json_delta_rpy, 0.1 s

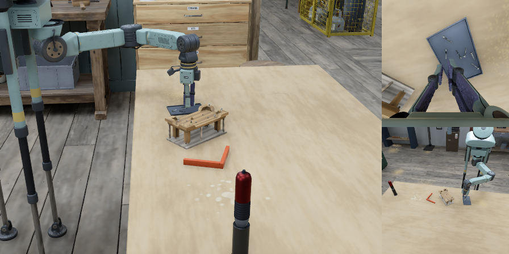R 782 -107 48, 0 0 -100, 25 97 0, 11. Base. Camera 704 -1945 760, 4 91 -41, 100 -5 0

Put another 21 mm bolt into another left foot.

{"arm": {"position": {"x": -5.5, "y": 1.9, "z": -1.0}}}
